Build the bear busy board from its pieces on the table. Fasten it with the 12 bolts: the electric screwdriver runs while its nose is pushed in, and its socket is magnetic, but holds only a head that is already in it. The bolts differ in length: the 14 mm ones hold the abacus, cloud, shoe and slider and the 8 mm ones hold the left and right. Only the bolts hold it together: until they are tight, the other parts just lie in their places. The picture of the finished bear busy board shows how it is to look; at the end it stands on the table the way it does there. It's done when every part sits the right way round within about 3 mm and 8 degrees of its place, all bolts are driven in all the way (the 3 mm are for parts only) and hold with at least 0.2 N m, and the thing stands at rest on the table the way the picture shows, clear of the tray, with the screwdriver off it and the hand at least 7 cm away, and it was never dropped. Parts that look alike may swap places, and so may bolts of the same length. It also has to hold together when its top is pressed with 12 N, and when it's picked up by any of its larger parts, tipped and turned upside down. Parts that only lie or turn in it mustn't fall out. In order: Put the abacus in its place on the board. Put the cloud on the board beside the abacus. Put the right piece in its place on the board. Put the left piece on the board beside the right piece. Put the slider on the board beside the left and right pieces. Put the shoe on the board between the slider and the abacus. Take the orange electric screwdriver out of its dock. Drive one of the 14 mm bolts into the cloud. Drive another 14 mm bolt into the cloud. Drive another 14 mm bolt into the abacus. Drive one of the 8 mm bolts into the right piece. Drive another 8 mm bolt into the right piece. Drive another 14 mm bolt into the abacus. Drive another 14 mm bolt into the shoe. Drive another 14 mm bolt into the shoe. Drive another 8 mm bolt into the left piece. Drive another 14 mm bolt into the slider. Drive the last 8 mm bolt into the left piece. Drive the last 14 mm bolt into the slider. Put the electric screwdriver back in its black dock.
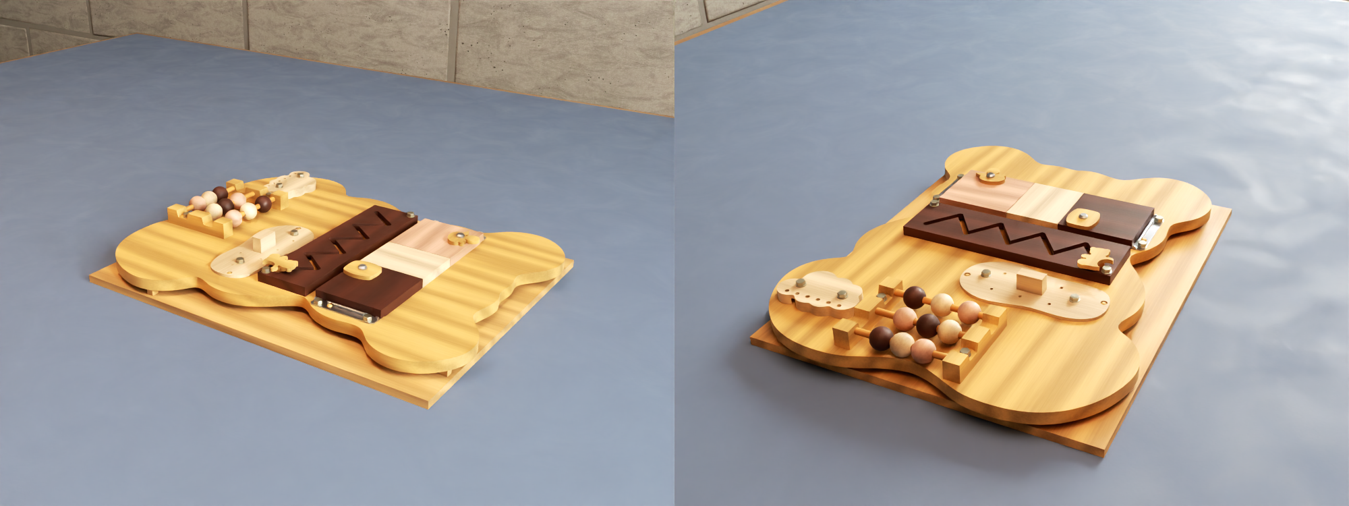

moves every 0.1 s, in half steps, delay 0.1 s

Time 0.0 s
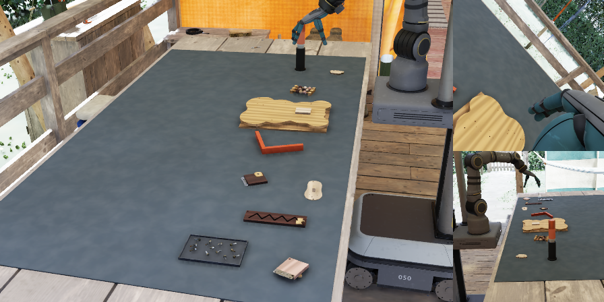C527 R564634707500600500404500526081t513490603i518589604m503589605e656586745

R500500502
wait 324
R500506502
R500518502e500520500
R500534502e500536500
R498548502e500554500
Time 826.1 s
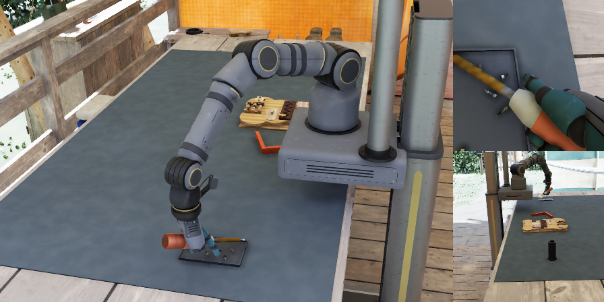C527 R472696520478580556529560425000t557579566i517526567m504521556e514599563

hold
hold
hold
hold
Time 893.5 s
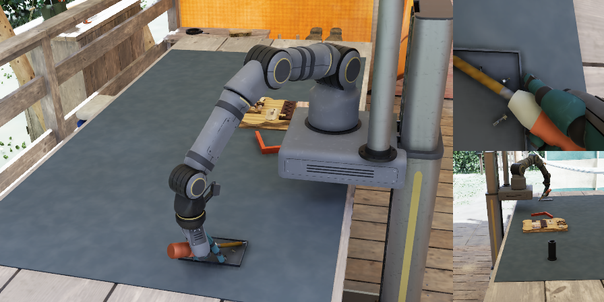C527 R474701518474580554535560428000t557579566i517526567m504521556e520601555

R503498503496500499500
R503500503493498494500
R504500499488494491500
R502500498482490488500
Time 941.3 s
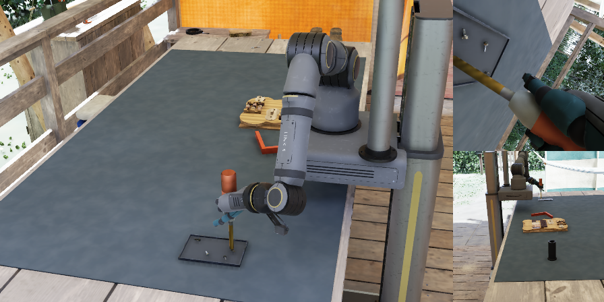C527 R495675535491540591401506488000t558579566i517526567m504521556e541592544

R500504500
R500504502498496500500
R499504504498490500500
R500502508500478500500
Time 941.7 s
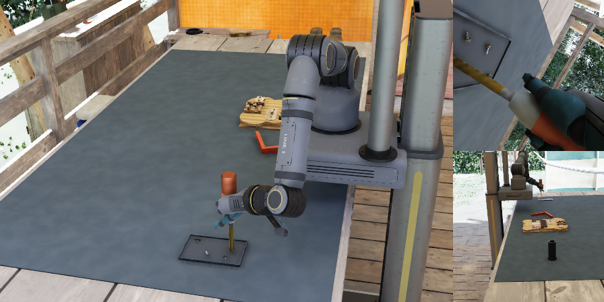C527 R495676535491540591401506488000t557579566i517526567m504521555e541593544

R500500510500468500500
R499500512500460500500
R499500514500456500500
R499502514502454500500
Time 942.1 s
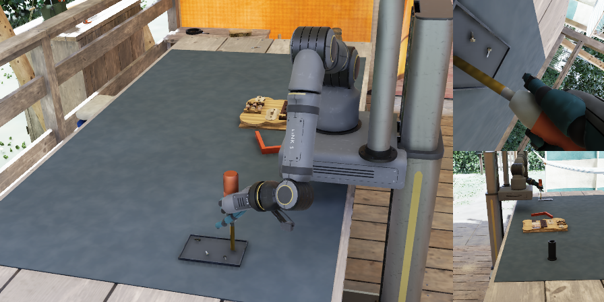C527 R495676536475541588404505471000t558579566i517526567m504521556e543588545

R501500513502454500500
R502500511502456498500e512474513
R502502511502456498500
R502502511502456498500
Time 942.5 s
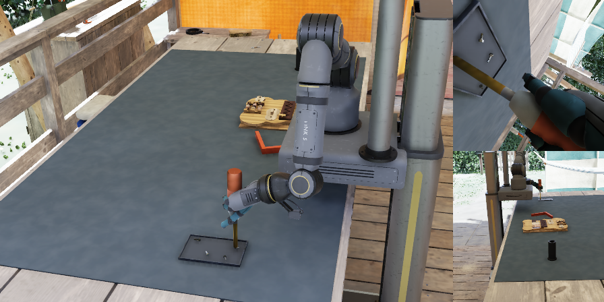C527 R494676537452540578416505446000t558579566i517526567m504521556e547582547

R504502511500454500500
R504502509500458500500
R504502509500462500500
R505502507502474498500
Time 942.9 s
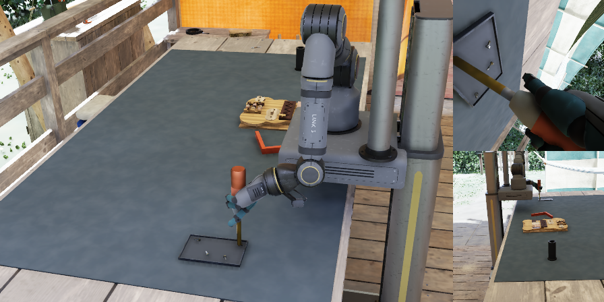C527 R494676538433540562434504425000t557579566i517526567m504521556e549578549

R507500508
R507500506
R505500505502498500500
R503498505
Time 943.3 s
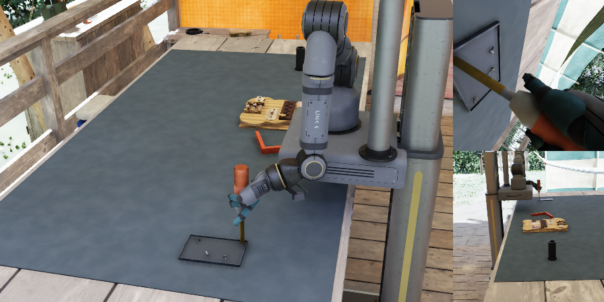C527 R495676538426541554443505418000t557579566i517526567m504521555e550577550

R501496504
hold
hold
hold
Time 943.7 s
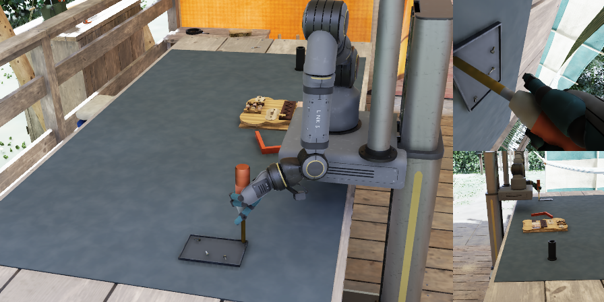C527 R495676539426540554443505418000t558579566i517526567m504521555e550576550

hold
hold
hold
hold
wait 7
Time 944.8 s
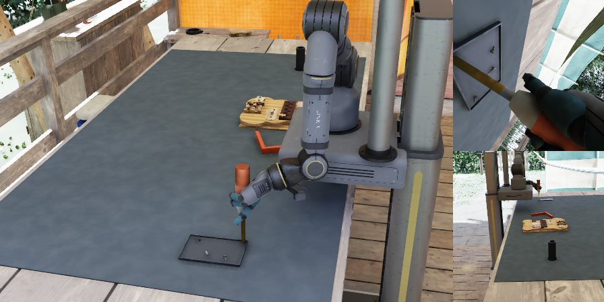C527 R495676539426540554443505418000t558579566i517526567m504521556e550577550

hold
hold
hold
hold
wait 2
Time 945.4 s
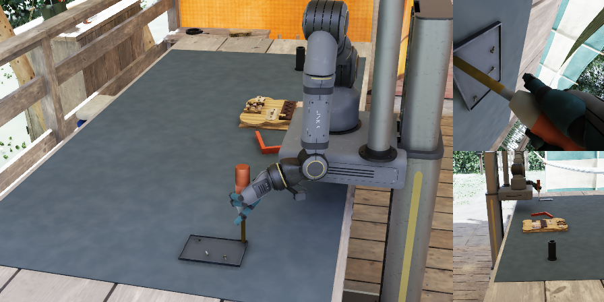C527 R495676539426540554443505418000t558579566i517526567m504521556e550577550

hold
hold
hold
hold
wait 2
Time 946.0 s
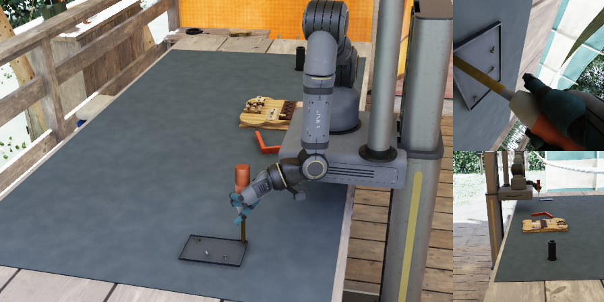C527 R495676539426540554443505418000t558579566i517526567m504521556e550577550

R500496502
R498492502
R496482501500500498500
R494468499503498497500
R495448497506494493500
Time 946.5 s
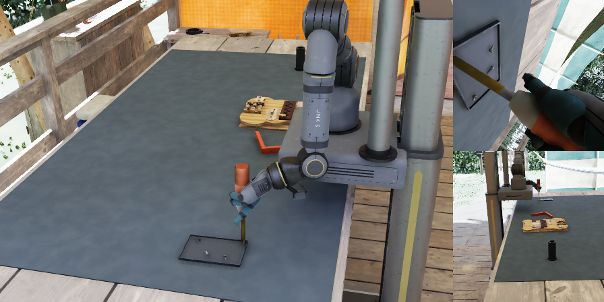C527 R495675539426540554443506418000t558579566i517526567m504521556e550576551

R497422495508490490500
R497402493512488484500
R497394493516486481500
R493398494517486477500
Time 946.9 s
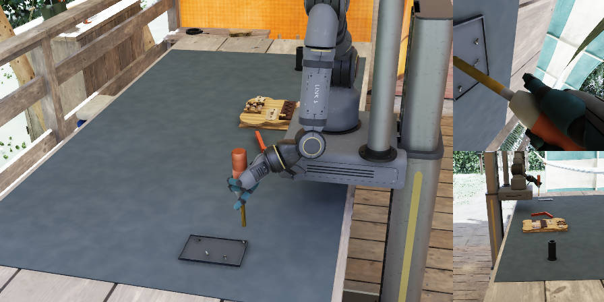C527 R494662537425541552448513416000t558579566i517526567m504521556e553565563

R491410494518486471500
R487428493518486465500
R483450492515486460500
R479470493511486459500
